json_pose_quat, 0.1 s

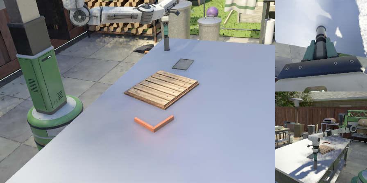R 574 590 891, 0 0 -100, 39 -92 0, 31. Base. Camera 1344 -1214 1559, -44 75 -50, 89 45 -10
{"arm": {"position": [0.574, 0.590, 0.891], "rotation": [0.000, 0.980, 0.200, 0.000], "gripper": 0.031}, "base": [0.000, 0.000, 0.000]}

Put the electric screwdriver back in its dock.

{"arm": {"position": [0.574, 0.590, 0.892], "rotation": [-0.001, 0.980, 0.199, 0.001], "gripper": 0.000}}
